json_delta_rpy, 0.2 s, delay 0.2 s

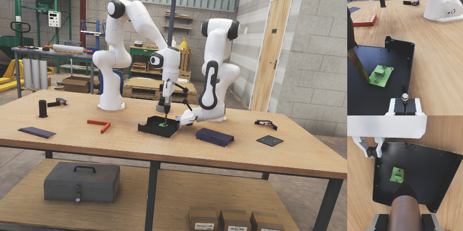R 379 34 180, 0 0 -100, 99 -14 0, 37. L 320 102 56, -15 -93 -34, -99 17 0, 2. Camera 1781 46 527, -95 2 -30, -1 99 10

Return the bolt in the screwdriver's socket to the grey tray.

{"right": {"position": {"x": 0.1, "y": 0.1, "z": 0.0}, "rotation": {"roll": 0.0, "pitch": 0.2, "yaw": 18.4}, "grip": 0.34}, "left": {"grip": 0.00}}
